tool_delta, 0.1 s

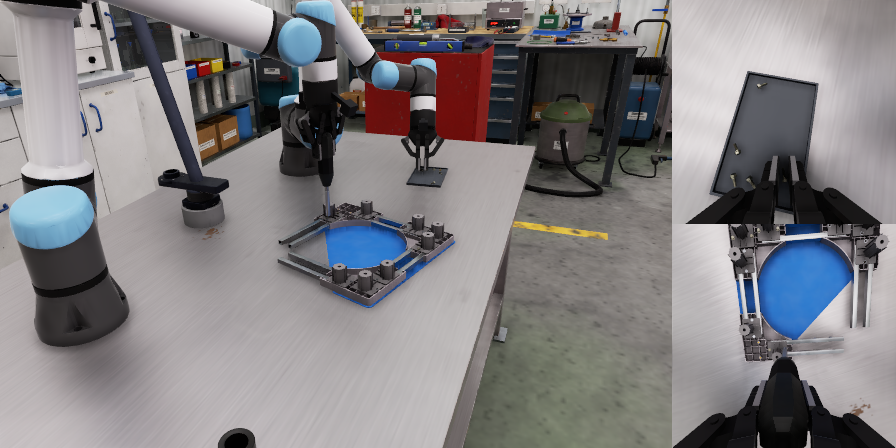R -41 330 1083, 1 100 1, -70 1 -72, 34. L 235 493 1424, -4 92 -39, -99 1 14, 10. Camera 1283, -2 43 90, 100 4 0

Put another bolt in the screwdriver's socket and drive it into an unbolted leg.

R500500499500500500491 L499500503500500500500
